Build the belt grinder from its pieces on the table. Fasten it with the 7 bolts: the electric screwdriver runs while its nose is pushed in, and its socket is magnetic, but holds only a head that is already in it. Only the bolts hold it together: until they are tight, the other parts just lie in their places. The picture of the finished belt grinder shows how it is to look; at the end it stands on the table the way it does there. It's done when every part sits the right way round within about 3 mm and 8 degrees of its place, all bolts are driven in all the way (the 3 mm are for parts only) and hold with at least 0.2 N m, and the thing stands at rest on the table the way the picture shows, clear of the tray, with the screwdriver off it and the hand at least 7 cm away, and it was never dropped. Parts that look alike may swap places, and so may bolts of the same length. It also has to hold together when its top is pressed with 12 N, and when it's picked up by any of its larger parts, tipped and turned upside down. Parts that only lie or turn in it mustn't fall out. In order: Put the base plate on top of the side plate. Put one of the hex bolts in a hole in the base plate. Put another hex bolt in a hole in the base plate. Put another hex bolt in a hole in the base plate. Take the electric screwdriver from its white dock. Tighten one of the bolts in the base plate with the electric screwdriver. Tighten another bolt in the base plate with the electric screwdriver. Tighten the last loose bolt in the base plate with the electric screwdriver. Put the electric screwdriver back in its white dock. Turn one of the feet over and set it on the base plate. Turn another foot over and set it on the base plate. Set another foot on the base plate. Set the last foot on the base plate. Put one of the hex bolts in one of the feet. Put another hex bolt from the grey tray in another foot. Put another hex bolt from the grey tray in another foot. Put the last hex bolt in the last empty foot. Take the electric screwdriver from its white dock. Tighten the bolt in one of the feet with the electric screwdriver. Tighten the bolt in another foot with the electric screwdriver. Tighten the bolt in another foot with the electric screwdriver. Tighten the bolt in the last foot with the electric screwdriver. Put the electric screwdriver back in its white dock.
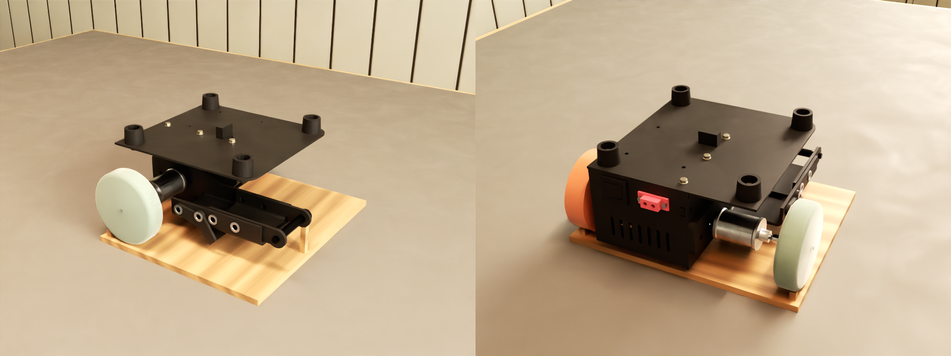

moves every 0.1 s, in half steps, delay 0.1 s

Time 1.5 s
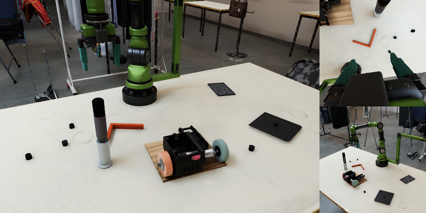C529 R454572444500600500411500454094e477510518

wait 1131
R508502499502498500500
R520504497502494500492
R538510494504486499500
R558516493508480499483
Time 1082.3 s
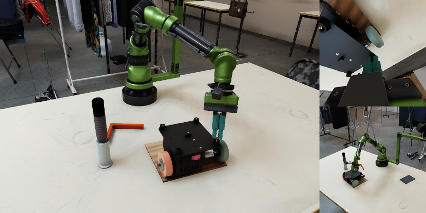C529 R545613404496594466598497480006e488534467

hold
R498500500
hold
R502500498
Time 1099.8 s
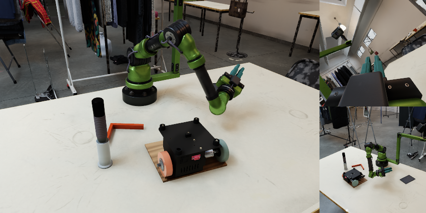C529 R586591498552458575581552473012e517550467

R489524560466462475500
R490528558466462475500
R490528556468462474500
R490528552470462474500
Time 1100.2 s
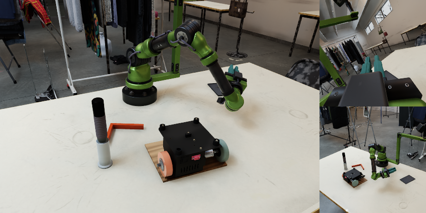C529 R584596512520474595595529488012e527551474

R489530548472460472500
R491530548474458472500
R491532546474458472500
R492532544474458474500
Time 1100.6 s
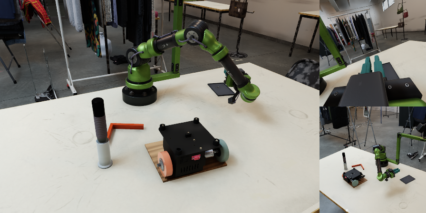C529 R581603524482499598598506518012e536552484

R494530543476456473500
R494530541478456473500
R494530539480454475500
R494530539480454475500
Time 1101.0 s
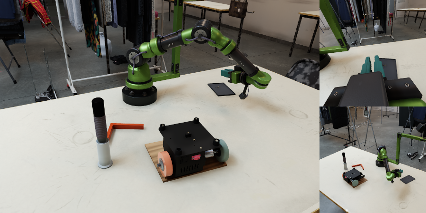C529 R580610534453523585587493549012e543554496

R493530537482454474500
R495530535482452476500
R497532535483452478500
R501530534485450478500e513516549
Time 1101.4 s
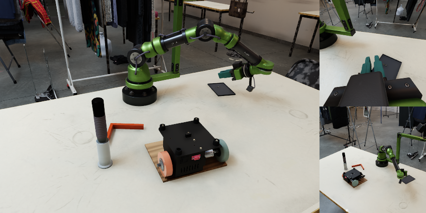C529 R578617542433544559561488578012e548555510

R503528534485450478500e511520535
R507526533485450478500e512524537
R509524533485450480500e512526541
R508520529485456482500e510526537
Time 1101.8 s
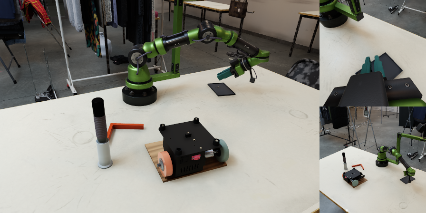C529 R579623548425559530530490595012e551560520

R508514525488464486500e507520531
R505508518492474489500
R502506512495484495500e502508514
R503502506497492496500
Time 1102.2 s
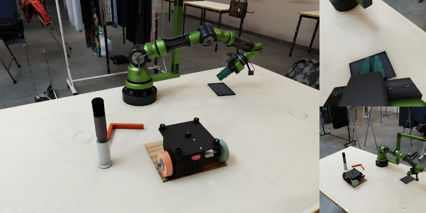C529 R581627555429570499497499600012e553564527

hold
R500500500500500500500
hold
hold
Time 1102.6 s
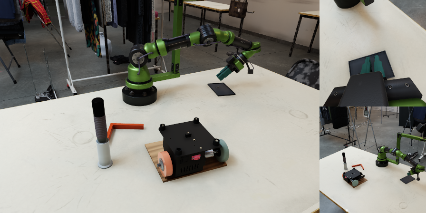C529 R581627556430571495493500600012e553565528

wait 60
R500506500
R500516500
R498528500500502500500
R496538501
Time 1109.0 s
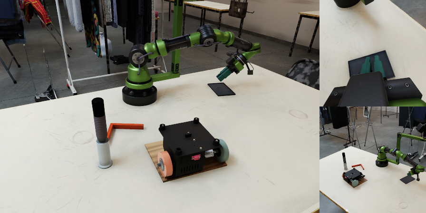C529 R581629555430571495493500600012e553566528

R498540500500502500500
R500534500
R502520500
R500510500
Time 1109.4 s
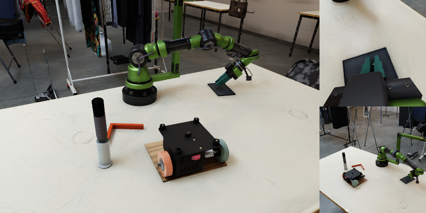C529 R580636556430571496495500600012e554570528

R500504500
hold
hold
hold
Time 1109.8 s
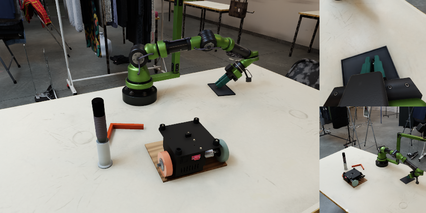C529 R581638555430571496495500600012e554570528

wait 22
R500500500500500500488
hold
hold
hold
hold
hold
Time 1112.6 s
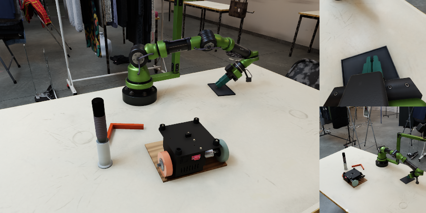C529 R581638555430571496495500600006e554570528

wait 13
R500496500
R500494500500502500500
R500490500500508500500e500496488
R498488502500516500500
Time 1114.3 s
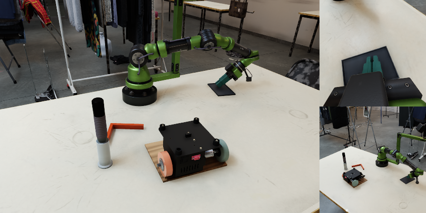C529 R581637555430571497495500600006e554570527

R499490504500532500500
R499494504500548500500
R499498504500558500500
R501498506500562500500e483462438
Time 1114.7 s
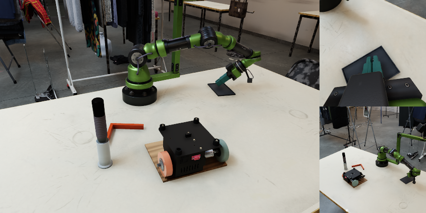C529 R580635556431571513518500598006e553566521

R501498506500564500500e478454449
R503498506502564500500
R505500503500564500500
R504500501500564500500
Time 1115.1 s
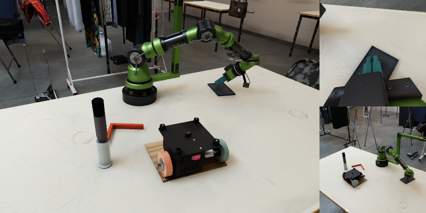C529 R581635557448571547567500575006e548556510

R506498501500564500500
R508500499500562500500
R506504499500552500500
R506506497500540500500
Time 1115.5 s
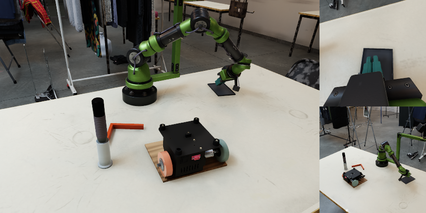C529 R582635557475571566593500536006e541545503

R504510497500522500500
R502510500500508500500
R500510502
hold
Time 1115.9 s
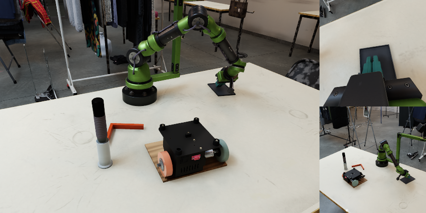C529 R582637557485571569598500522006e538542501

R500504500
hold
R500500500
hold
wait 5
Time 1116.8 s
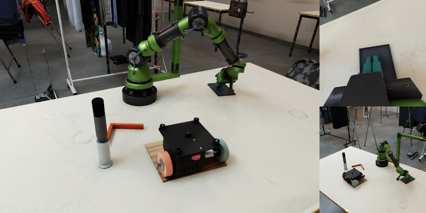C529 R582638557484571569597500522006e538543501

hold
R500500500500502500514
R500500500500502500506
hold
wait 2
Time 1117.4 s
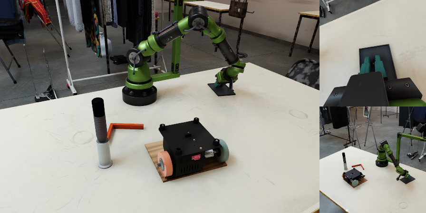C529 R582638557485571569598500521020e538542501

hold
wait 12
R500498500
R500496500
R500492500
